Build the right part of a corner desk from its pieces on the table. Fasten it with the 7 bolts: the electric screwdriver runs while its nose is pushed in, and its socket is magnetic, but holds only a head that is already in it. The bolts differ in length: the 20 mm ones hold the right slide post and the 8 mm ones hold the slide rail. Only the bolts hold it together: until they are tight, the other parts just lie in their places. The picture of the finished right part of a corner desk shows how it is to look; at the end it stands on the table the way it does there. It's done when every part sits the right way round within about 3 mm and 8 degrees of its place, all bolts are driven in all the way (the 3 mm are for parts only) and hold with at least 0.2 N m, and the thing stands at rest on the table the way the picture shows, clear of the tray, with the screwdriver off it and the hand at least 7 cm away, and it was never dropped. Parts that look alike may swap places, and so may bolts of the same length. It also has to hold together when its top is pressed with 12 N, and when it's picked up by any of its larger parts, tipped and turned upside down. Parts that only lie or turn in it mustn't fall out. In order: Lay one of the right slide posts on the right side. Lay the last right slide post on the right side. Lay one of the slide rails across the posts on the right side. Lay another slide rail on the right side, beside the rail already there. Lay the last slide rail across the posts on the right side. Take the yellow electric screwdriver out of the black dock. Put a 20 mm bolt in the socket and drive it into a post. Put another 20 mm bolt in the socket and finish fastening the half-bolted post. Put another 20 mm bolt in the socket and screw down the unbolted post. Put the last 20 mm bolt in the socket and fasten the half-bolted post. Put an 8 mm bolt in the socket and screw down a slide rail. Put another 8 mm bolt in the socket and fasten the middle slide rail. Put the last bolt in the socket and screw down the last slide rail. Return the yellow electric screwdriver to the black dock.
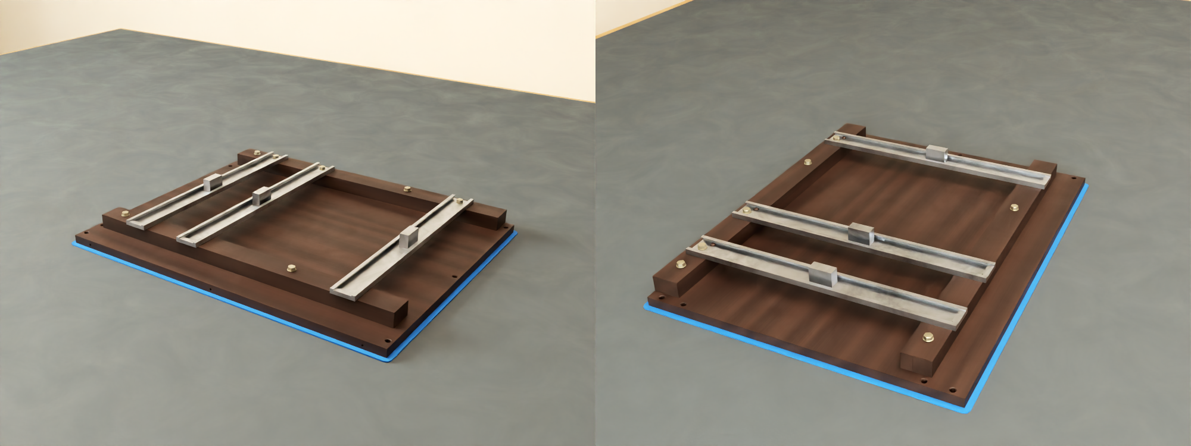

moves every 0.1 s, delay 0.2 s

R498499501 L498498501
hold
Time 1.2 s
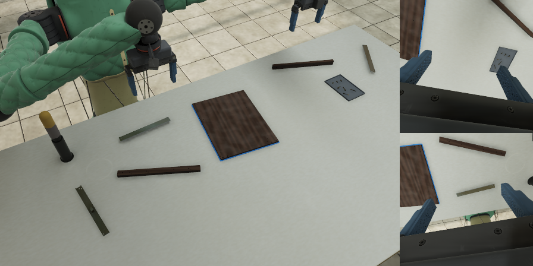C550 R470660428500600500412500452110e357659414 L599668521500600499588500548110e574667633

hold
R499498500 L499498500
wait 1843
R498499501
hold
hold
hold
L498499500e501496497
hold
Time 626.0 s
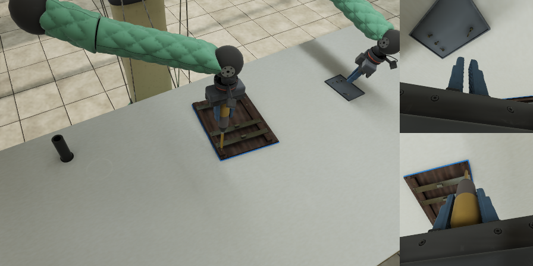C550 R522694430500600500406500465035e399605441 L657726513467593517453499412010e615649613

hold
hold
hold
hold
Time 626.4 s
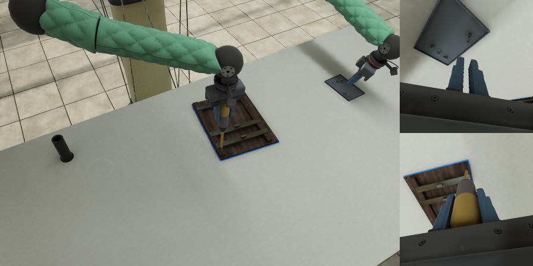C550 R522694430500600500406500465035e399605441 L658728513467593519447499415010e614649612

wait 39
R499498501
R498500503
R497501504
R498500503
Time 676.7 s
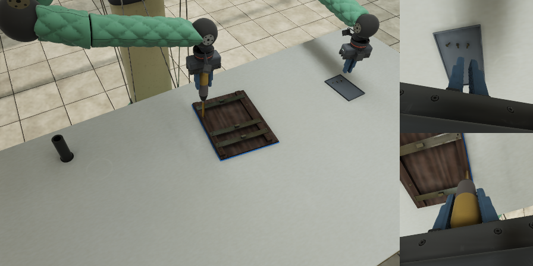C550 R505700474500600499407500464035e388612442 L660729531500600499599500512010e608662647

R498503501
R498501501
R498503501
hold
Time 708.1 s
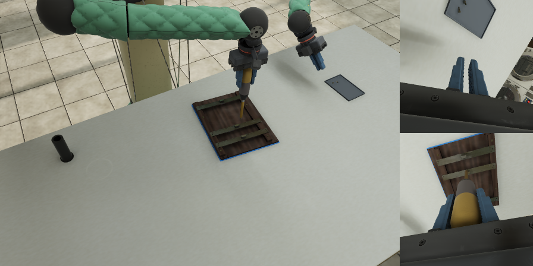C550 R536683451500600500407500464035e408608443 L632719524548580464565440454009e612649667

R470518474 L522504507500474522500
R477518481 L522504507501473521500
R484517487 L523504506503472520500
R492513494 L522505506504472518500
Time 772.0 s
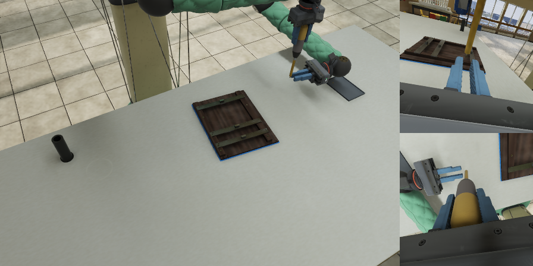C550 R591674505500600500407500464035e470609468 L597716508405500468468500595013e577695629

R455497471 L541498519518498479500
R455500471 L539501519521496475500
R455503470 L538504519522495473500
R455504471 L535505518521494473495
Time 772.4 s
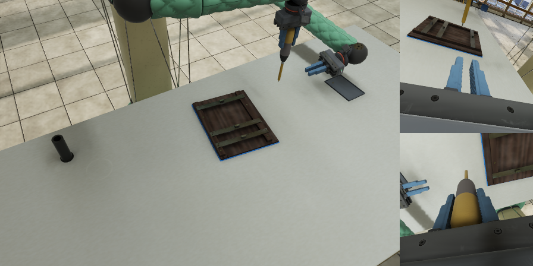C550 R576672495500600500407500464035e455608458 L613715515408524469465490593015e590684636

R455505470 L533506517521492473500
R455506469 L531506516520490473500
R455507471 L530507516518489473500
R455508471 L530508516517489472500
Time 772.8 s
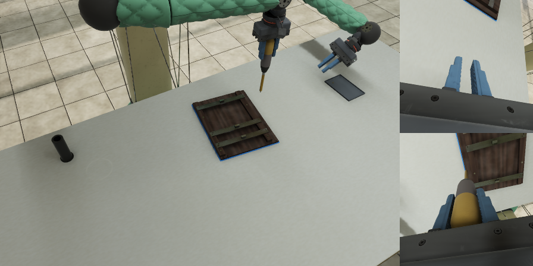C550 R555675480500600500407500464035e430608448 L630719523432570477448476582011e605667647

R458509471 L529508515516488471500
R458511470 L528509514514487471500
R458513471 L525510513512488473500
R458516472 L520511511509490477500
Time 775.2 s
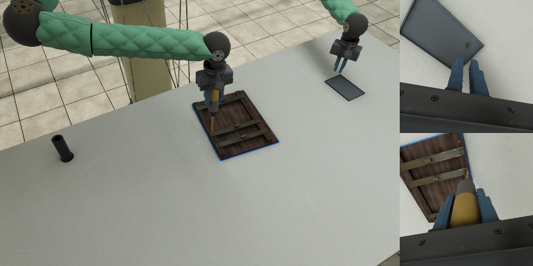C550 R514697450500600500407500464035e390615443 L652729534500600500415500553011e610657653

hold
hold
hold
hold
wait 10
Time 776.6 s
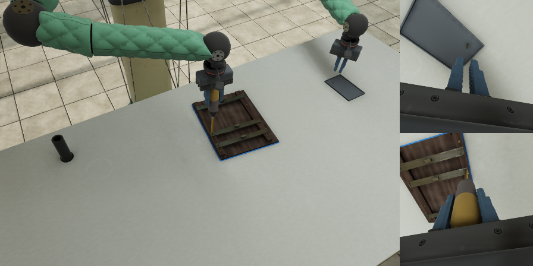C550 R514697450500600500407500464035e390615443 L652729534500600500415500553011e610657653

hold
hold
hold
hold
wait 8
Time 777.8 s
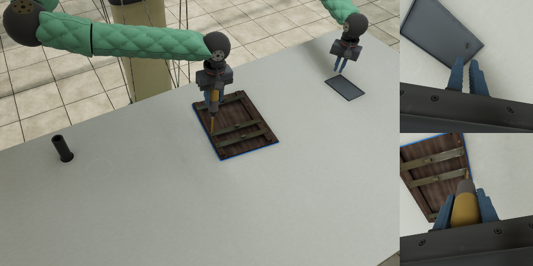C550 R514697450500600500407500464035e390615443 L652729534500600500415500553011e610657653

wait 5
R499499501
R499502503
R498502503
R498501502
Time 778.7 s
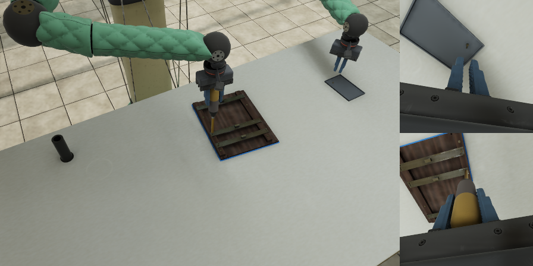C550 R514697451500600500407500464035e390616443 L652729534500600500415500553011e610657653

hold
R499500501
R498500500
R498500500
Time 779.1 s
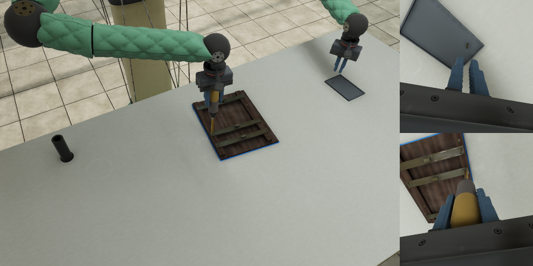C550 R514698451500600500407500464035e390616443 L652729534500600500415500553011e610657653

R498499500
hold
hold
hold
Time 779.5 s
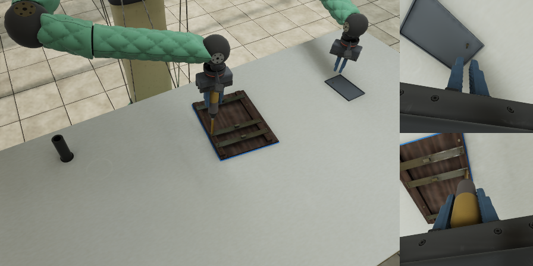C550 R514699451500600500407500464035e390617443 L652729534500600500415500553011e610657653

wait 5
R499500501
R499503501
R499504501
R498504500
hold
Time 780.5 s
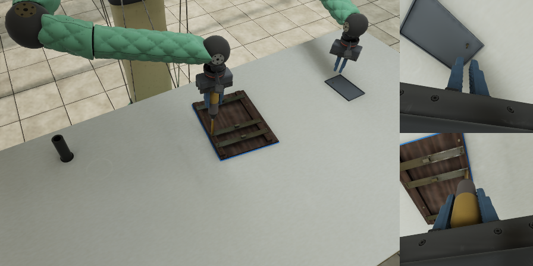C550 R514700451500600500407500464035e391617444 L652729534500600500415500553011e610657653

hold
R498503500
hold
hold
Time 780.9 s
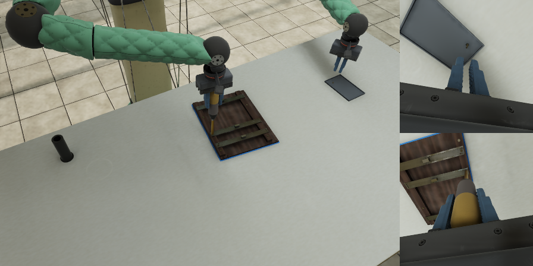C550 R514701451500600500407500464035e391618444 L652729534500600500415500553011e610657653

hold
R498503501
hold
hold
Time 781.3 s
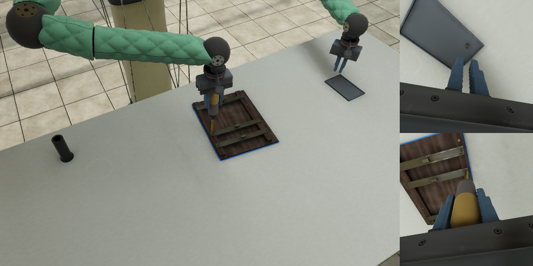C550 R514701451500600500407500464035e391618444 L652729534500600500415500553011e610657653

hold
hold
hold
Re504513503
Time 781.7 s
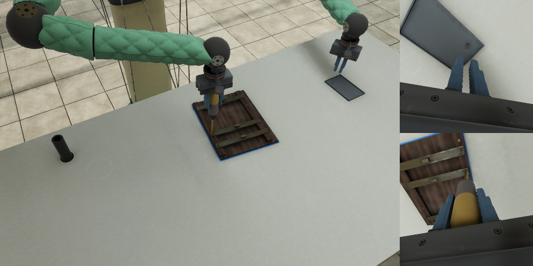C550 R514701451500600500407500464035e391618444 L652729534500600500415500553011e610657653

hold
R498503500
hold
R498503501
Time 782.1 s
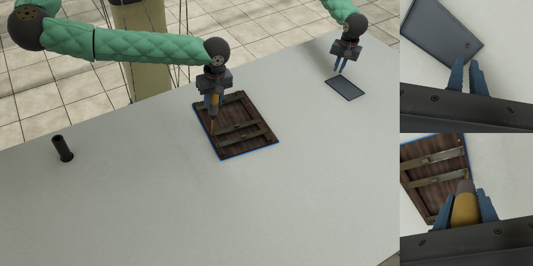C550 R514701451500600500407500464035e390620444 L652729534500600500415500553011e610657653

R498503501
hold
R498504501
hold
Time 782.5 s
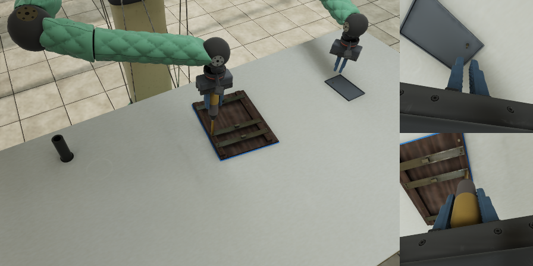C550 R514701451500600500407500464035e390620444 L652729534500600500415500553011e610657653

hold
hold
hold
hold
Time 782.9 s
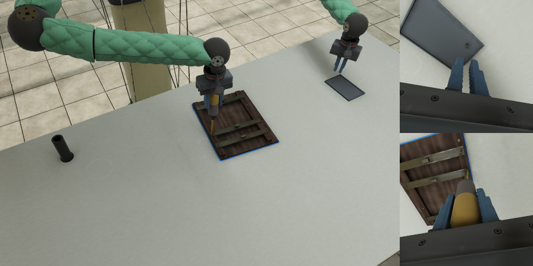C550 R514702451500600500407500464035e390621444 L652729534500600500415500553011e610657653

hold
R498504500
hold
R498504501499501500500
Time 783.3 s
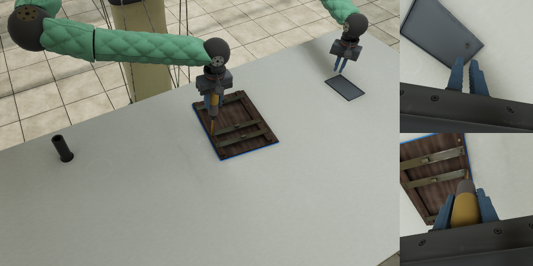C550 R514702451500600500407500464035e390621444 L652729534500600500415500553011e610657653

hold
hold
hold
hold
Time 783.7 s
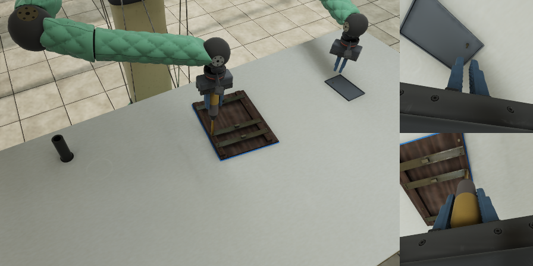C550 R514702451500600500407500464035e390621444 L652729534500600500415500553011e610657653

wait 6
L499500500500500500503
L499509500
R498503500 L499518500500499500500
L499525500500499500495e494511487
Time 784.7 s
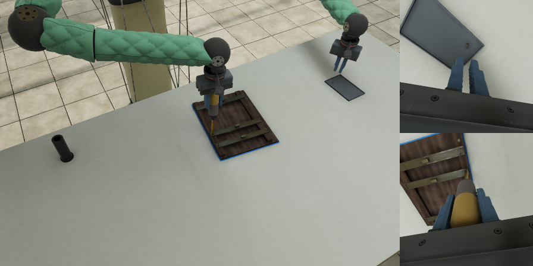C550 R514702451500600500406500465035e390621444 L652730534500600500415500553013e610658652

R498504500 L500525500500499499500
L499520500
L498513501
L499507501
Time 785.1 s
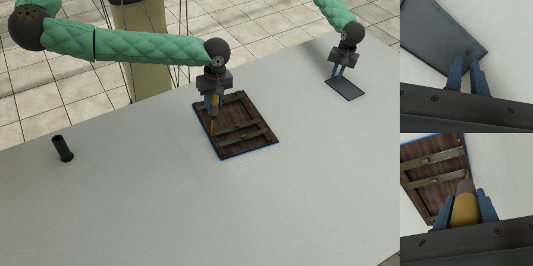C550 R514702451499600500407500464035e391620444 L652741533500600500415500552009e608662650

L498505501
L498502501
hold
R498503500
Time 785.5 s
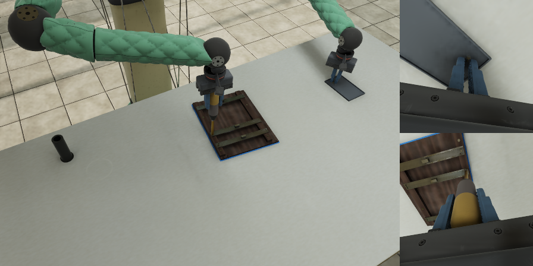C550 R514702451500600500407500465035e391620444 L652744533500600500415500552009e607663650

hold
R498504501
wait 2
R498503500
hold
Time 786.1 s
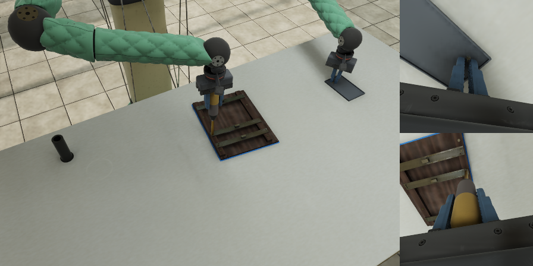C550 R514702451500600500406500465035e391620444 L652744533500600500415500552008e607663650

R498504500
hold
hold
hold
hold
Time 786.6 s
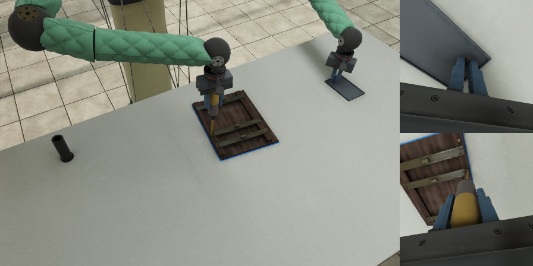C550 R514702451500600500406500465035e391620444 L652744533500600500415500552008e607663650

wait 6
L498500500500500500497
hold
hold
L499500501500500500497
hold
hold
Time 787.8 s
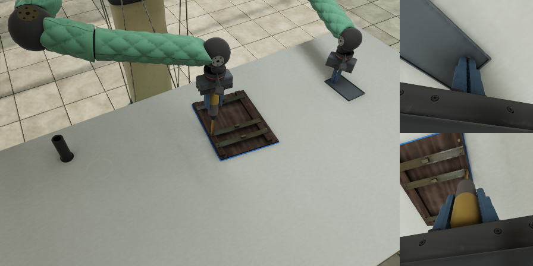C550 R514702451500600500407500465035e391620444 L652744533500600500415500552002e607663650

L499500500500500500508
hold
hold
hold
L499500501499500500508
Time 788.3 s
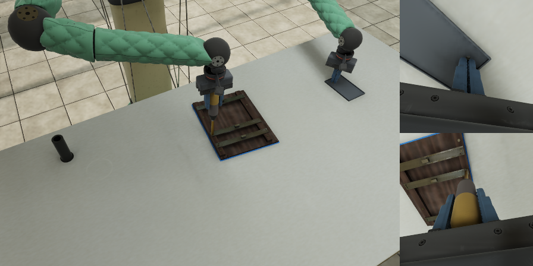C550 R514702451500600500406500465035e391621444 L652744533500600501414500552002e607663649

hold
hold
hold
hold
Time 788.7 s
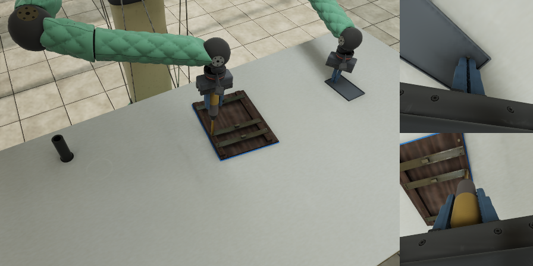C550 R514702451500600500406500465035e391620444 L652744533500600500414500552002e607663650

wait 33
R498502500 L498497501
R498499501 L498492500
R499495502 L493482499499500500500
R500491503 L486472497497499501500
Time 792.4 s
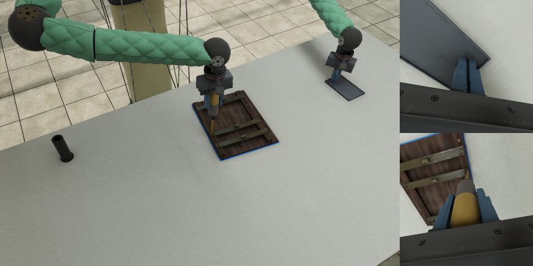C550 R514702451499600500406499465035e391620444 L651744533500600500415500552002e607663650

R505484506 L475467493490498504500
R513473512 L463467487481497508500
R522469518 L455473485475497511500e489506529
R531469522 L450476483471496514500
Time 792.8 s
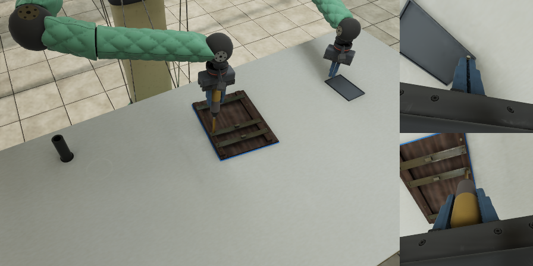C550 R517696453499600499406499465035e393618444 L642732530495599485413503549002e607660659

R536471525 L448480481469496515500
R540474527 L446484479468496516500
R539477527 L448485479469497516500
R540478528 L449484479468497516500
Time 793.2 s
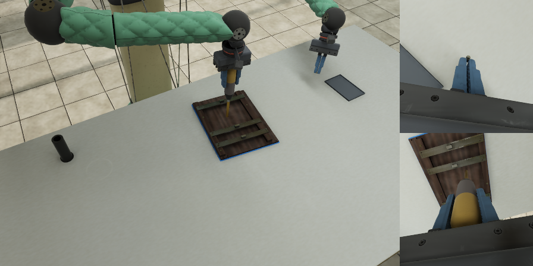C550 R532684464499600499406499465035e408614444 L620723521478580444410505543002e598667674

R540478529 L450485478469497516500
R540480529 L456489478471497515500
R542482531 L463492478476497513500
R541485530 L476496482484498509500
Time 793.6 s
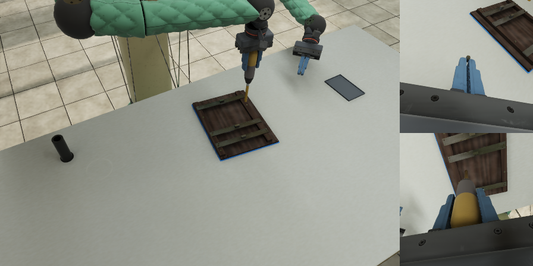C550 R550676476499600499406499465035e427611448 L600717512467543416407502538002e576687678

R541485530 L486497487491499505500
R543485530 L493498494496500502500
R543486531
R542487531
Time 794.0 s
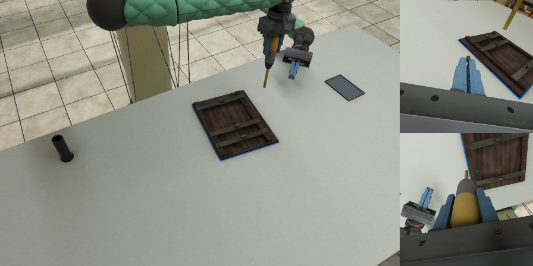C550 R566671487499600500406499465035e442610453 L594717506466526410407499536002e564696674

R539489529
R539491529
R532495524
R522500516
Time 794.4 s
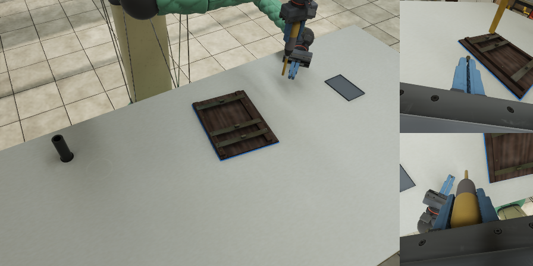C550 R587667502499600499406499465035e466607465 L594717507465526410407500536002e564697673

R511502508
R503500504500499499500
hold
hold
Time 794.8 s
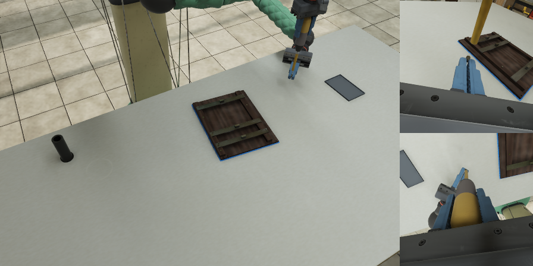C550 R594668506499600499406499465035e472607470 L594717506465526410407500536002e564697673

hold
hold
hold
hold
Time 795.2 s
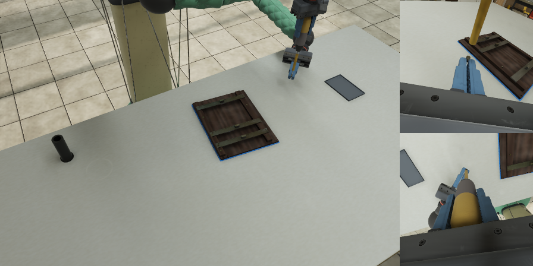C550 R594668506500600499407500464035e472607470 L594717506465526410407500536002e564697673

hold
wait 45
R498500500
R498506500
R498509501
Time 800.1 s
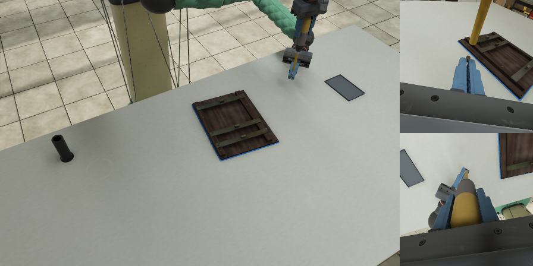C550 R594668506500600499407500464035e472607470 L594717506465526410407500536002e564697673

R498509501
R498505500
R498501500
hold
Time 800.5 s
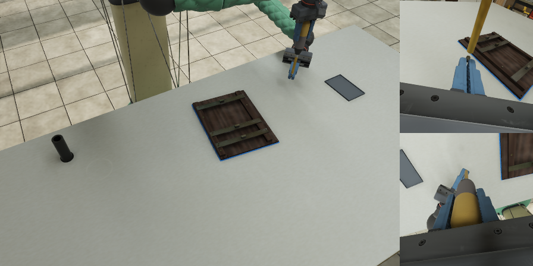C550 R593673506500600499407500464035e472610470 L594717506465526410407500536002e564697673

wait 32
R498498501
R498499502
R498500501 L499498501500500499500
hold
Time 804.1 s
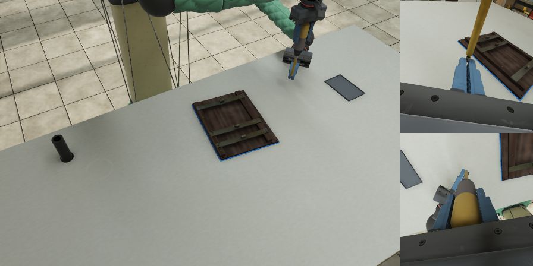C550 R593673506500600499407500464035e472610470 L594717506465526410407500536002e564697673

R498499500
R498500500 L499498500
R499502500
R499502501
